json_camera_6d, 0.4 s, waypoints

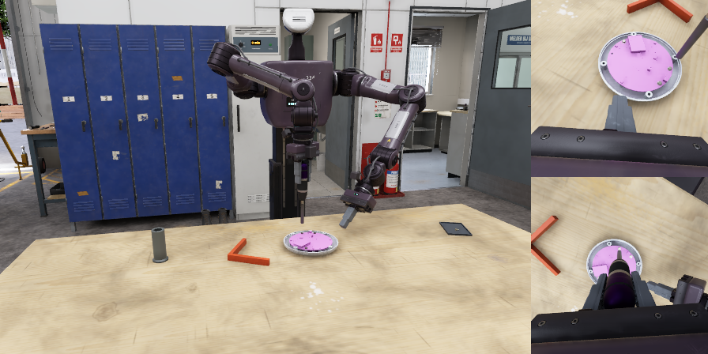R 124 6 1217, 2 97 24, 76 -17 63, 34. L 263 158 1227, -56 79 -24, -57 -16 81, 0. Base. Camera 1273, -2 -97 -24
{"right": {"position": [0.124, 0.006, 1.217], "rotation": [-0.654, -0.168, 0.738, 0.757, -0.169, 0.632], "gripper": 0.034}, "left": {"position": [0.263, 0.158, 1.227], "rotation": [-0.603, -0.588, -0.539, -0.568, -0.158, 0.808], "gripper": 0.000}, "base": [0.000, 0.000, 0.000]}

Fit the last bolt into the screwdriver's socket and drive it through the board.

{"right": {"position": [0.124, 0.003, 1.216], "rotation": [-0.654, -0.167, 0.738, 0.757, -0.171, 0.631], "gripper": 0.000}, "left": {"position": [0.366, 0.152, 1.245], "rotation": [-0.722, -0.430, -0.542, -0.535, -0.148, 0.831], "gripper": 0.015}, "base": [0.000, 0.000, 0.000]}
